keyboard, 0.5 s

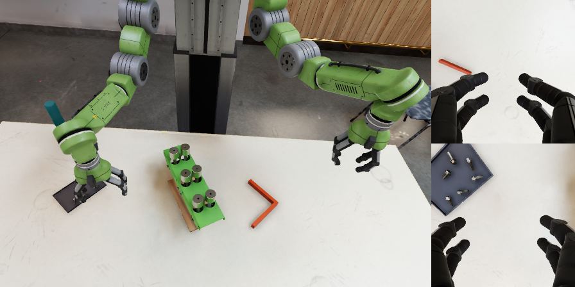R -299 733 429, 2 100 1, 97 -2 24, 105, tips 18 -61 147, 18 60 147, -18 60 147, -18 -60 147. L 425 573 463, 0 100 0, 93 0 -37, 42, tips 18 29 147, 18 -29 147, -18 -29 146, -18 29 147. Base. Camera 1591, 5 75 66, 100 -7 0

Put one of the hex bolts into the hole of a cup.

R> a62 f33 w38 i6 e40 l4 x32 thumb 0 11 0 index 0 -17 -8 middle 0 -18 -8 ring 0 18 -8 L> x1
